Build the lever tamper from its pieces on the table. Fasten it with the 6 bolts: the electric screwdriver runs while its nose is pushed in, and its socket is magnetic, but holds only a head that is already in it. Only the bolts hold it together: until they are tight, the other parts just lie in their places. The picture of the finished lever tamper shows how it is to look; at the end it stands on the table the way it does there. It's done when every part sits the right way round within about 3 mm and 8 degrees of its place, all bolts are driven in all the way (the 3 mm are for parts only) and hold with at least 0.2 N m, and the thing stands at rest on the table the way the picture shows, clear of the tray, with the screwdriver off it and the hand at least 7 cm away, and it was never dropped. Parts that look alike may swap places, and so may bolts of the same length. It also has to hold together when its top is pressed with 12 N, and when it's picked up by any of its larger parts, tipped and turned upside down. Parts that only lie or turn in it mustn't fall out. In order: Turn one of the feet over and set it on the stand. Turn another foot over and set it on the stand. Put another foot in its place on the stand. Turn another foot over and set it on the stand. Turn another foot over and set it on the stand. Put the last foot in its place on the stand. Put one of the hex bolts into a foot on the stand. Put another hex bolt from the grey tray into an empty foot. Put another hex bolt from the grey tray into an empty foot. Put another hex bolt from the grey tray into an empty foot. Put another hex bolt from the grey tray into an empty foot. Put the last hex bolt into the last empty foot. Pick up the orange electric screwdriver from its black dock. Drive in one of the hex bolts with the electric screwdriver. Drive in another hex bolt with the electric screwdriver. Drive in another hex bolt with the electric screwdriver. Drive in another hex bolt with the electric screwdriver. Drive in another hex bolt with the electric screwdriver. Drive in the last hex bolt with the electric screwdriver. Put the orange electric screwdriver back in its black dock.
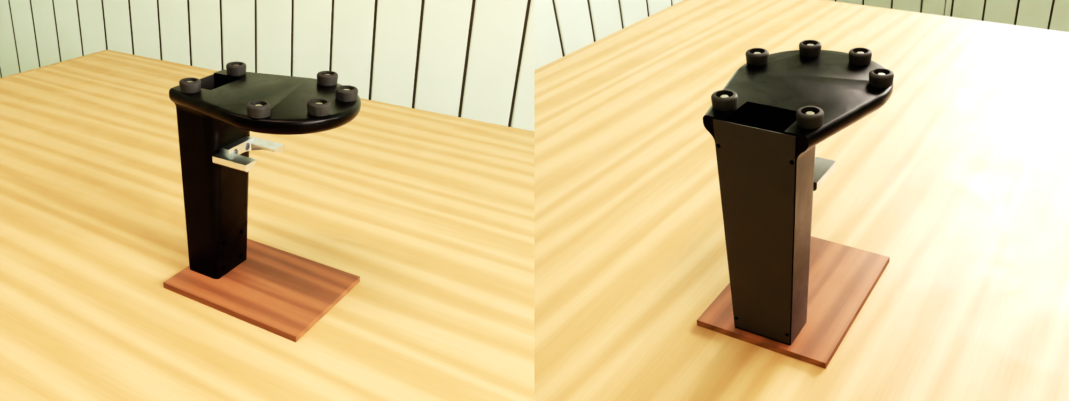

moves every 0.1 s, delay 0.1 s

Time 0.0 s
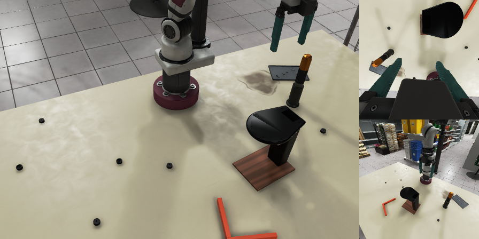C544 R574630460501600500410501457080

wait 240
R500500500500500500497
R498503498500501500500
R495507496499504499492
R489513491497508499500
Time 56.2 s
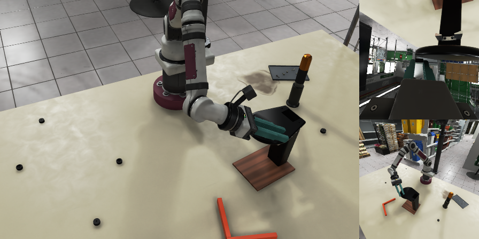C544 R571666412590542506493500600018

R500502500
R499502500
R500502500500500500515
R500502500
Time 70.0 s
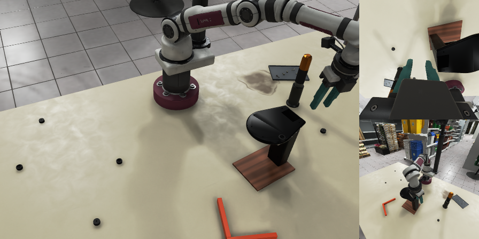C544 R599663438494599516407501464030

R512509508492472495500
R513510509493472494500
R513512509493472493500
R513513509494472492500
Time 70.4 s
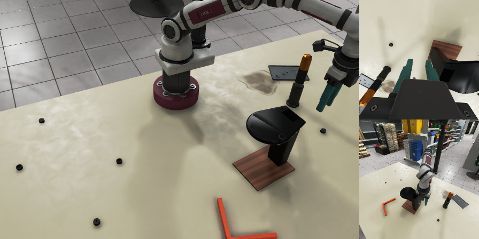C544 R605667441498600503430501428030

R513513509495472492500
R513514509496472492500
R514515510497472492500
R513515510497472491500
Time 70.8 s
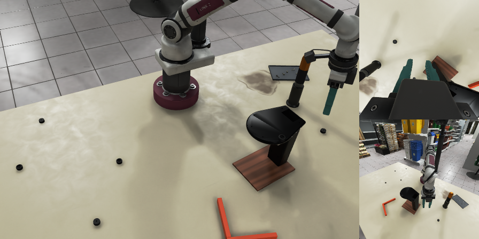C544 R610674446510599498466501406030

R512516510498472491500
R512518510500472492500
R512519511501471492500
R512519512502471491500
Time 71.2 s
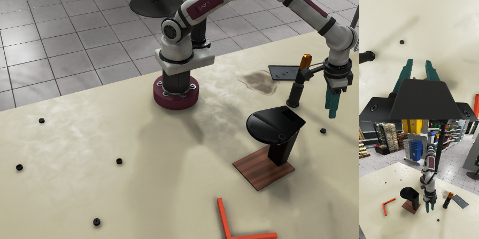C544 R616681450522597503509501400030

R511519512502472492500
R510520512503472492500
R509521513504471492500
R508522513505471493500
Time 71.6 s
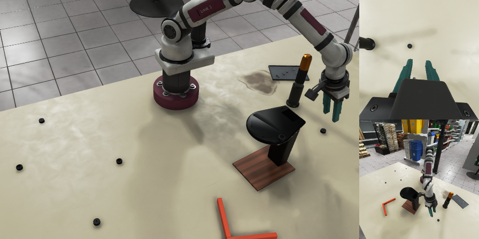C544 R620689455529595515545501411030

R508523513505471494500
R508524513505471494500
R507523511506473495500
R505521509505477496500
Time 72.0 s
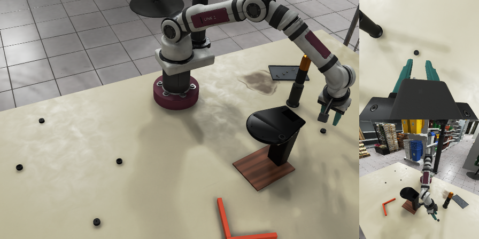C544 R624700461524590537582501443030

R503517507504482497500
R503512506503487498500
R502507504502492499500
R500503501501497499500
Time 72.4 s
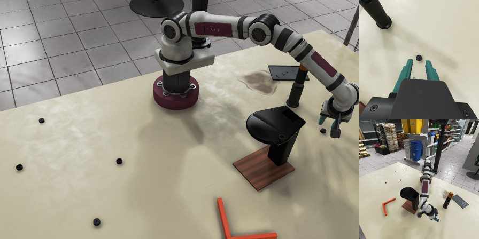C544 R625707464516587547594501465030

R500501500
hold
hold
hold
hold
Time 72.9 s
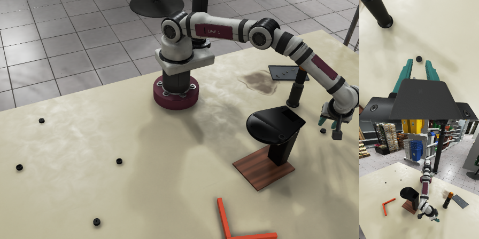C544 R625707464517586548594500466030

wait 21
R501503501501500500500
R502508503503500499500
R503513505504500498500
R503517507505500498500
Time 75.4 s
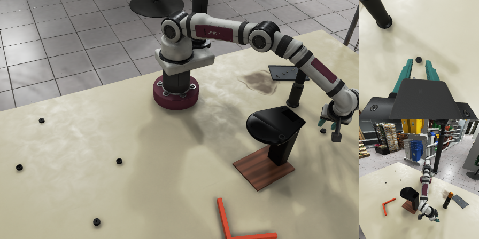C544 R626710466517584551594501467030

R503517507505500498500
R502513505
R501508502
R500505501
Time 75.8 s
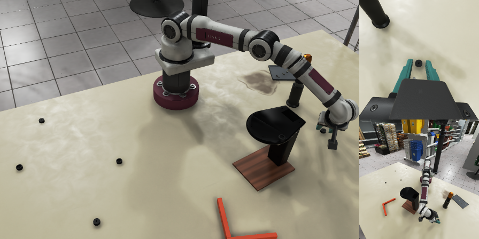C544 R627716468519582555594501467030

R500503500
R500503500
hold
hold
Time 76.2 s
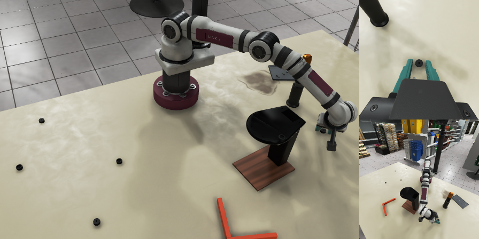C544 R627717468519582554594501467030

R500500500500500500484
hold
hold
hold
hold
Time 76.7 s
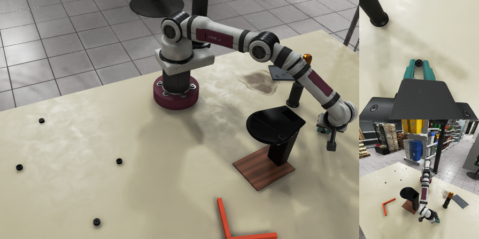C544 R627717468519582554594501467017

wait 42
R500499500
R499493501
R497488503499500500500
R488487508496499502500
R477487514492498503500
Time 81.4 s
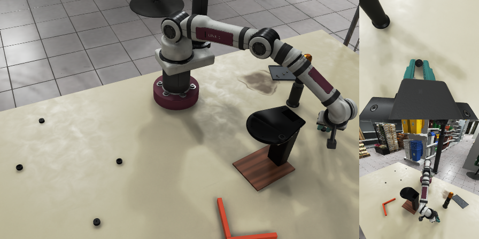C544 R626714469519583553594500466017

R466486519488497505500
R459485522486496506500
R456486525485495507500
R454487525483494508500
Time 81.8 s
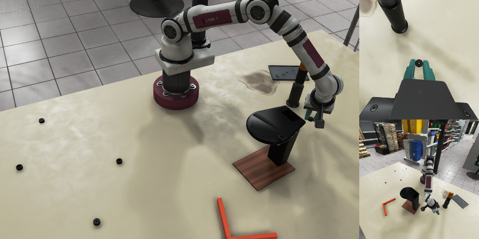C544 R611708477514592537595498470017

R454489525481494508500
R454492524478494508500
R456495523475494509500
R460498520473494509500
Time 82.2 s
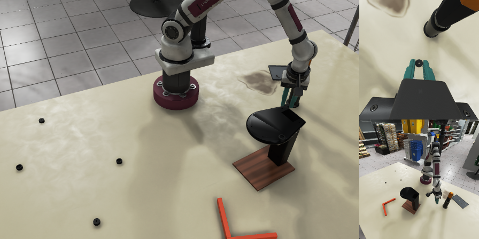C544 R591704487503600508597499477017

R469502517472493507500
R478505514471493506500
R489508511470493505500
R498511509470493504500
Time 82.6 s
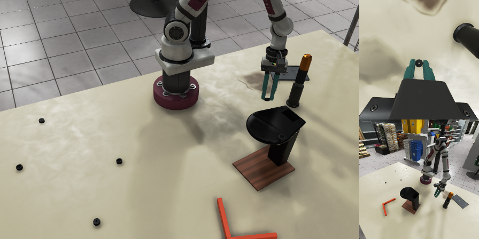C544 R579705493496596471599500486017

R509513507471494502500
R516514506472493501500
R521513505476494501500
R522512503481495500500
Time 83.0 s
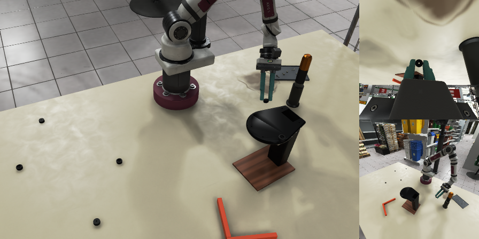C544 R582710497497574432600500495017

R516512502488497500500
R508511501494498500500
R503508500498499500500
R501505500
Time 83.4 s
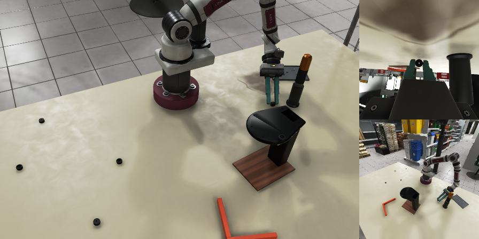C544 R588715498500558419600500500017

R500504500
R500503500
hold
hold
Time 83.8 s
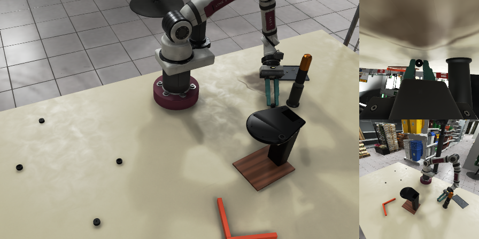C544 R589717498500557418600500500017

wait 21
R500502499500500500514
hold
R500502499501500500509
hold
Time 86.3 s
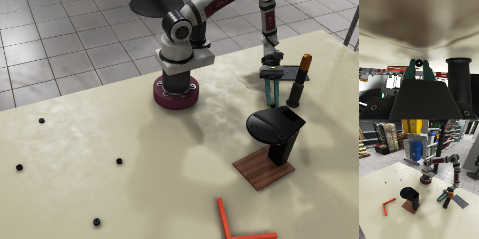C544 R589717498500557418600500500017

hold
hold
hold
R499501500503500500500
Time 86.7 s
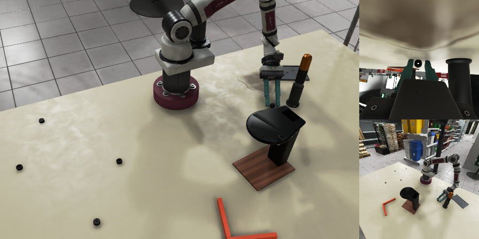C544 R589717498500558418600500500026

R499501500507500500500
R499500500512500500500
R499500500516500500500
R500500499517500500500
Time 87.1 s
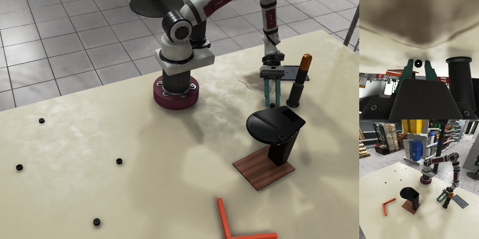C544 R588717498500568427600500500026

R501500499517500500500
R500500499517500500500
R500501500517500500500
R500501500518500500500
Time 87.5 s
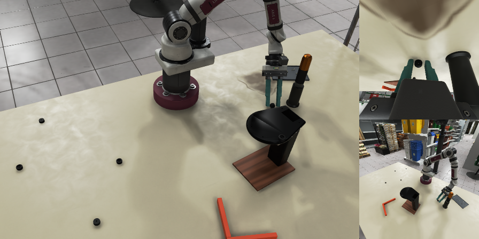C544 R589717497500584446600500501026

R499501499518500500500
R499500499517500500500
R500500499517501500500
R500501499518501500500
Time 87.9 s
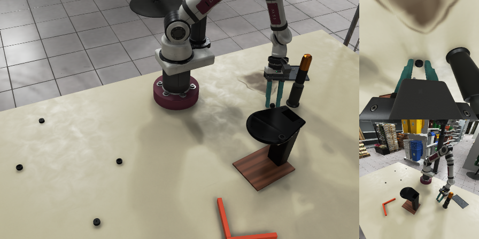C544 R588718497500594467600500501026

R500502499518500500500
R500501499517500500500
R500500500517500500500
R500500500517499500500
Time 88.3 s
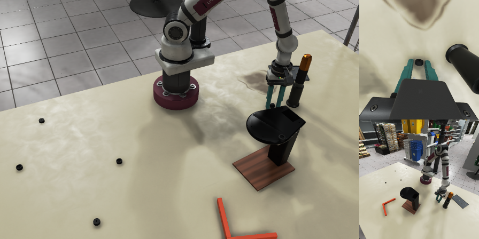C544 R588718497500600496600500500026

R499501500518499500500
R500500500518500500500
R500499501517500500500
R500499501514500499500
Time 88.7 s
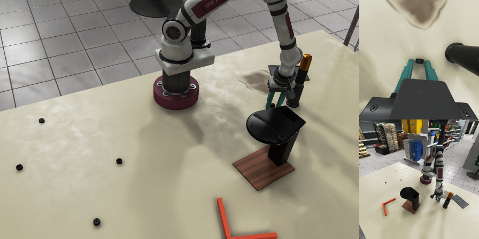C544 R588718496499598521600501500026

R501499500511500499500
R501500500506500500500
R500500500502500500500
hold
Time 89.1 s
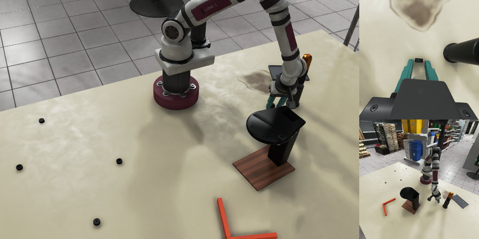C544 R589718497499594534600501501026

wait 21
R500500500500500500488
hold
hold
hold
hold
hold
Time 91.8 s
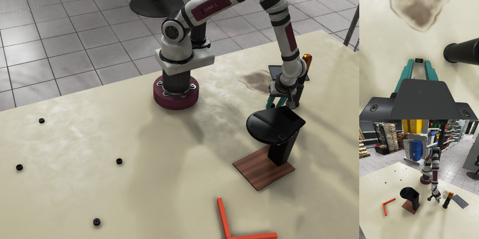C544 R588718497499594534600500501020

hold
hold
R500500500500500500496
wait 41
R500497499
R500492499
R500487496497500500500
